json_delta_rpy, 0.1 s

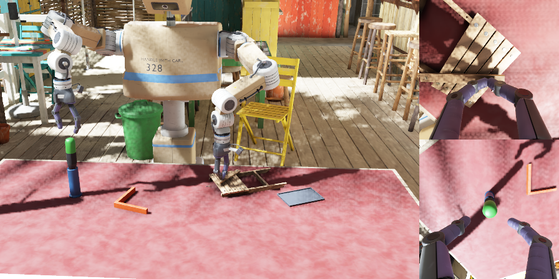R 473 -316 271, 0 0 -100, 50 87 0, 64, tips 0 -41 146, 0 40 146. L 393 231 55, 1 0 -100, 89 -45 1, 0, tips 0 4 143, 0 -7 145. Base. Camera 1936 271 828, -93 -5 -37, -6 100 0

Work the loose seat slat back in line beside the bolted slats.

{"left": {"position": {"x": -0.1, "y": -0.1, "z": -1.5}}}
